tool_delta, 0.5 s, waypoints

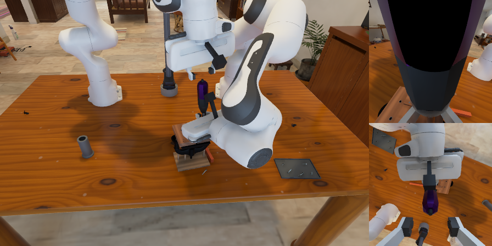R 55 287 594, 9 100 1, -90 9 -42, 52. L 66 452 604, -44 18 88, 88 -9 46, 10. Camera 669, 1 63 78, 100 -1 0

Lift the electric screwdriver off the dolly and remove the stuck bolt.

R500500500 L501500500500500500497
